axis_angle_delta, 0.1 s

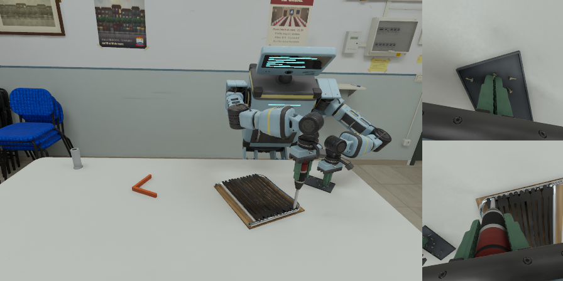R 610 -43 185, -1 0 -100, 39 -92 0, 37. L 398 184 17, 0 0 -100, 36 -93 0, 2. Base. Camera 1411 -408 654, -92 2 -38, 1 100 2

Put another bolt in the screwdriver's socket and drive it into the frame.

right position: 0.0 0.0 -0.1; gripper: 2.7
left position: 0.0 0.0 0.0; gripper: 0.3
base: 0.0 0.0 0.0
